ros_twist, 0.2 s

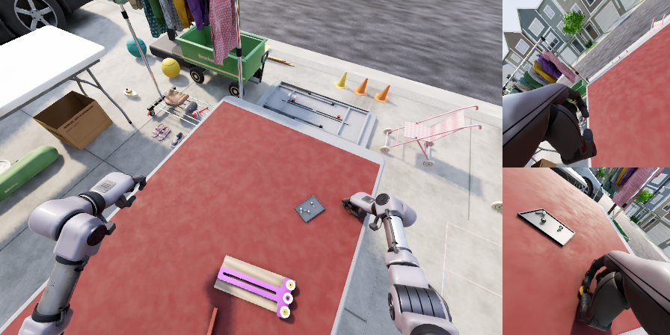R 548 -433 761, 0 0 -100, 86 51 0, 4, tips 16 33 107, 22 60 109, 5 44 67, -12 41 60, -27 39 54. L 509 359 1028, 26 0 -97, -91 35 -24, 9, tips 16 -29 108, 22 -63 110, 5 -43 74, -11 -40 66, -27 -37 59. Base. Head 0 58. Camera 229 0 1627, 53 0 -85, 0 -100 0

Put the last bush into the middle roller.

right_twist: {linear: {x: -0.004, y: 0.009, z: 0.036}, angular: {x: 0.00, y: 0.00, z: 0.00}}
right_gripper: {position: 0.001}
right_thumb: {thumb_x: 0.000, thumb_y: 0.000, thumb_z: 0.000}
right_index: {index_x: 0.000, index_y: 0.000, index_z: 0.000}
right_middle: {middle_x: 0.000, middle_y: 0.000, middle_z: 0.000}
right_ring: {ring_x: 0.000, ring_y: 0.000, ring_z: 0.000}
right_little: {little_x: 0.000, little_y: 0.000, little_z: 0.000}
left_twist: {linear: {x: 0.000, y: 0.000, z: 0.000}, angular: {x: 0.00, y: 0.00, z: 0.00}}
left_gripper: {position: 0.009}
left_thumb: {thumb_x: 0.000, thumb_y: 0.000, thumb_z: 0.000}
left_index: {index_x: 0.000, index_y: 0.000, index_z: 0.000}
left_middle: {middle_x: 0.000, middle_y: 0.000, middle_z: 0.000}
left_ring: {ring_x: 0.000, ring_y: 0.000, ring_z: 0.000}
left_little: {little_x: 0.000, little_y: 0.000, little_z: 0.000}
cmd_vel: {linear: {x: 0.000, y: 0.000}, angular: {z: 0.00}}
head: {pan: 0.00, tilt: 0.00}
